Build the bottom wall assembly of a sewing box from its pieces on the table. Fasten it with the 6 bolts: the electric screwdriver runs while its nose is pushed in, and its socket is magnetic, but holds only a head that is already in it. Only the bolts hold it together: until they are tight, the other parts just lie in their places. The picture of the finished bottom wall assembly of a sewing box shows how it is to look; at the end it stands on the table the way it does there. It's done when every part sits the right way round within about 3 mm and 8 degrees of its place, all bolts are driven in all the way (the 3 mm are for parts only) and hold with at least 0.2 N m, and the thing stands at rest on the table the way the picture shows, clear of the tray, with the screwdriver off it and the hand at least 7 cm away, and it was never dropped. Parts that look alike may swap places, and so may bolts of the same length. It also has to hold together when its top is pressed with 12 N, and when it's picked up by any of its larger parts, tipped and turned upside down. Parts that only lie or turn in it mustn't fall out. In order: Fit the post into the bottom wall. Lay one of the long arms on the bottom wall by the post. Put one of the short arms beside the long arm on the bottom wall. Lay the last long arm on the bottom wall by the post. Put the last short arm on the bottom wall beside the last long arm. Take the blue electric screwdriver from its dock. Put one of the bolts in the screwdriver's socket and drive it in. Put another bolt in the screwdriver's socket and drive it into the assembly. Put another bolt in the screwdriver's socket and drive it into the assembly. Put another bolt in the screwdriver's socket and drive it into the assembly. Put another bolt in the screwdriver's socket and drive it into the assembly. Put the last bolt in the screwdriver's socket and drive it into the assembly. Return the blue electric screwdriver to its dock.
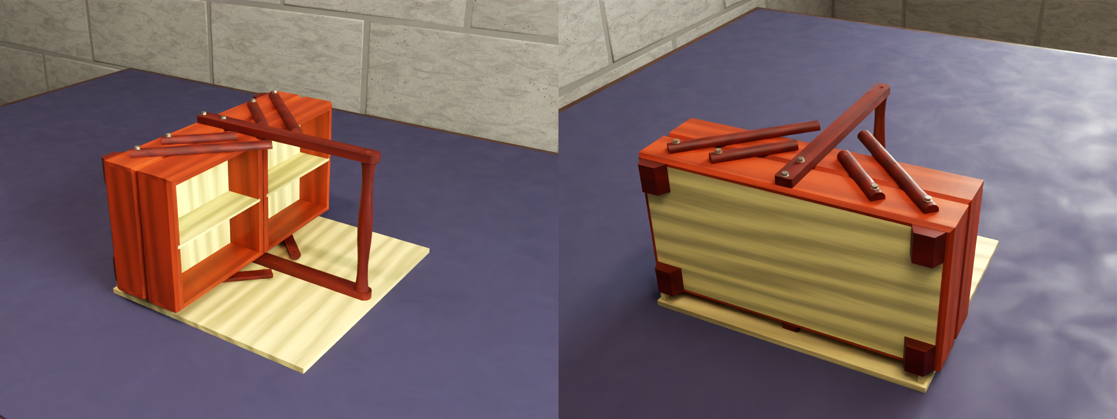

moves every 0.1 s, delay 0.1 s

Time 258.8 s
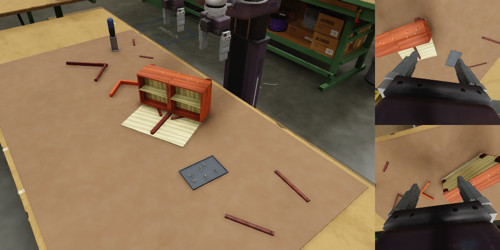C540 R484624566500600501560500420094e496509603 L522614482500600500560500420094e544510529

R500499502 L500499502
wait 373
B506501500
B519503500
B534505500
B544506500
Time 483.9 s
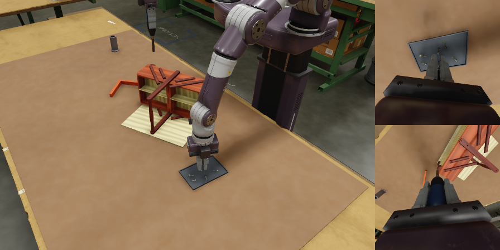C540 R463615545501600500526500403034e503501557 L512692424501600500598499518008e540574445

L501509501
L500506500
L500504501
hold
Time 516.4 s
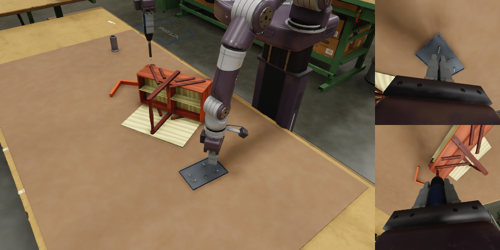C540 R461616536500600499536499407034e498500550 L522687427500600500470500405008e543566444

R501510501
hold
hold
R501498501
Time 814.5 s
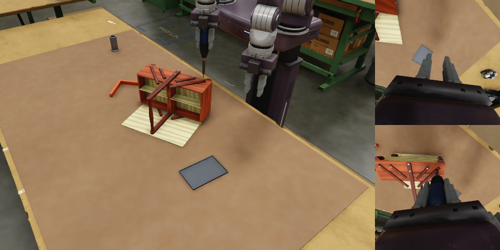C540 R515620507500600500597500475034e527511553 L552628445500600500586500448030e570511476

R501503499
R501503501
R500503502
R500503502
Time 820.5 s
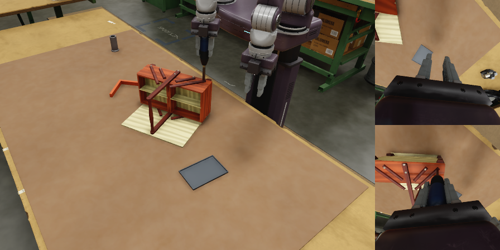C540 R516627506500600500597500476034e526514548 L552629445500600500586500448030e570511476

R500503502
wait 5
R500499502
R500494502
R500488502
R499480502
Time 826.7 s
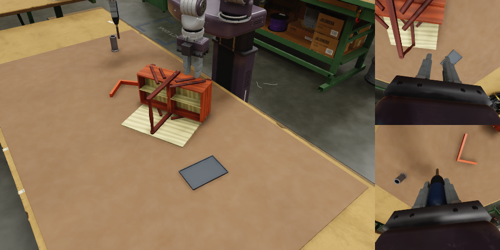C540 R410625609500600499509499400034e451511614 L504629473500600500586500449030e522511503

R480504552501518500500
R480504552501517501500
R480504552502516501500
R481503553502515501500
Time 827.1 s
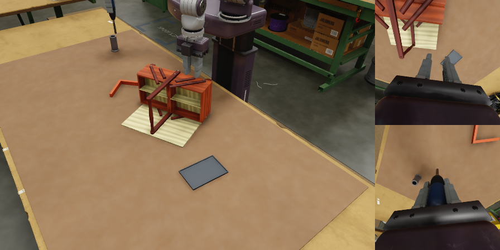C540 R403627628500600499487499401034e446514622 L504628473500600500586500449030e522511503

R482504553501514500500
R482504552501514500500
R483505552501513501500
R484506550501511501500
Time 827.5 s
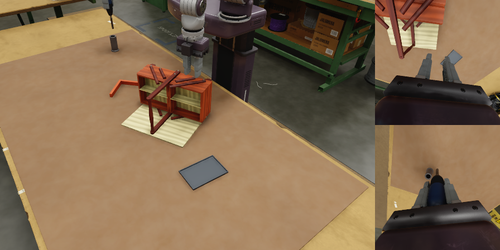C540 R393630653500600499464499407034e439522637 L504628473500600500586500449030e522511503

R487513540501508501500
R491521527501505500500
R496529514
R499534504501501501500
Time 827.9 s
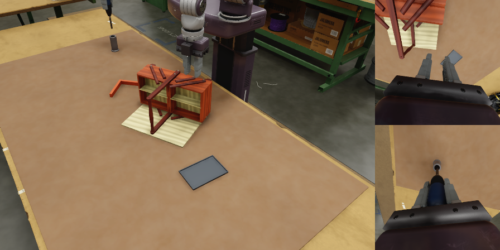C540 R389638665500600499457500410034e434530644 L504628473500600500586500449030e522511503

R501536499
R502536498
R502535499
R501532499
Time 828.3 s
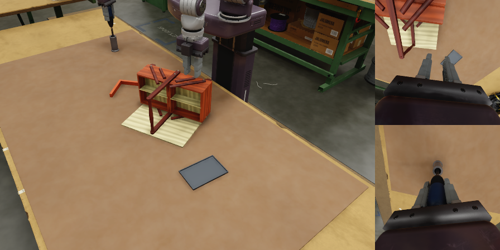C540 R389654665500600500456500410034e429540647 L504628473500600500586500449030e522511503

R501525499
R501516499
R501511500
R501510500
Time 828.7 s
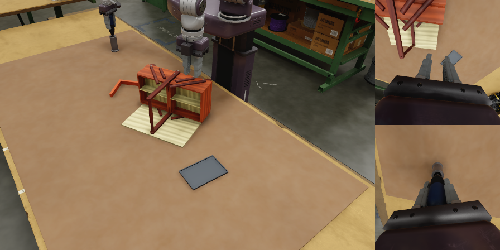C540 R389664665500600500456500410034e425549648 L504628473500600500586499449030e522511503

R501509500
R501507500
hold
R502500500
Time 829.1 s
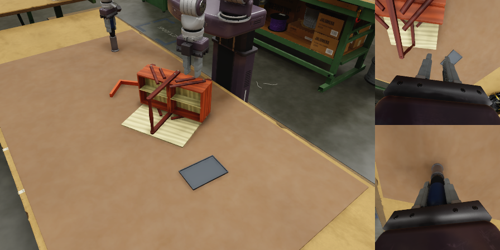C540 R389669665500600500456500410034e424553649 L504628473500600500586500449030e522511503

hold
hold
R501499501500500500536
R501500501
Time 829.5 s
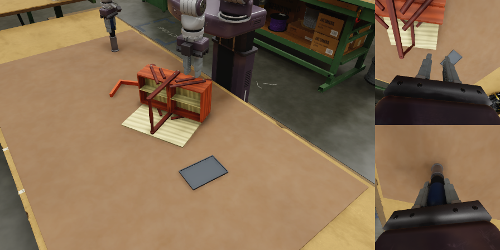C540 R389669665499600500456499410034e424553649 L504628473500600500586500449030e522511503

hold
hold
hold
hold
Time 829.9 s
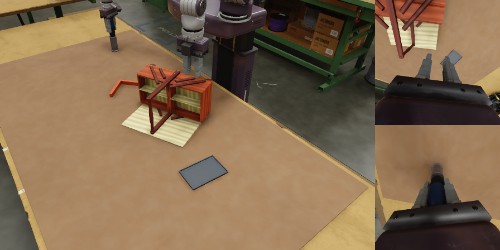C540 R389669665499600500456499410039e424553649 L504629473500600500586500449030e522511503

R502499500
hold
hold
hold
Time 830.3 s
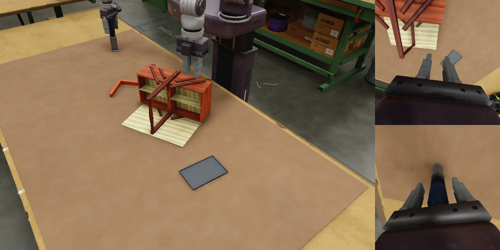C540 R389669665499600500456500410070e424553649 L504628473500600500586499449030e522511503

hold
R501495500
R501490500
R501479500
R501468499
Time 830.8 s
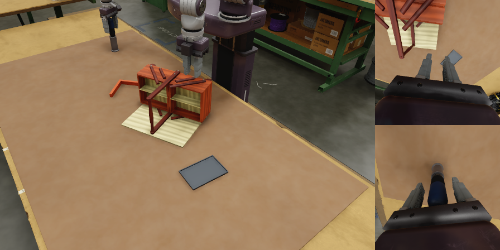C540 R389667665499600500456500410070e424552649 L504628473500600500586499449030e522511503

R501461499
R501459500
R502459501
R502460501
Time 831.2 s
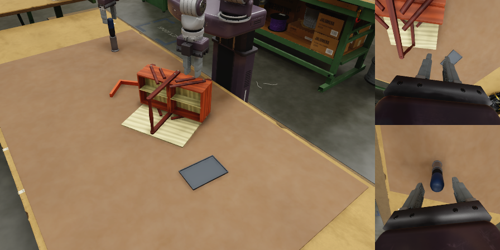C540 R389652665499600500456500410070e429540646 L504628473500600500586499449030e522511503

R502467501
R502477500
R501488500
R501495500
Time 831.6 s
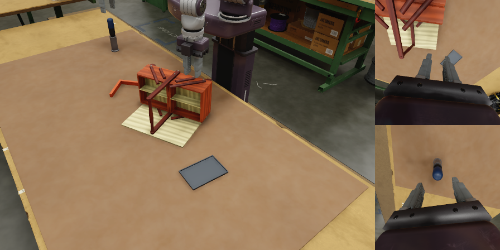C540 R389639665499600500456500410070e433531645 L504628473500600500586499449030e522511503

hold
hold
hold
hold
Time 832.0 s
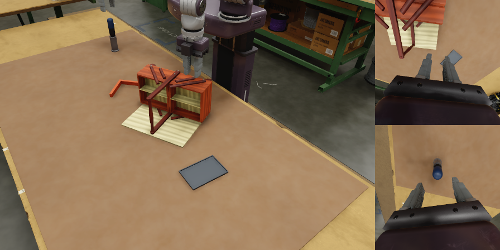C540 R389638665499600500456500410070e434531644 L504628473500600500586499449030e522511503

hold
hold
hold
hold
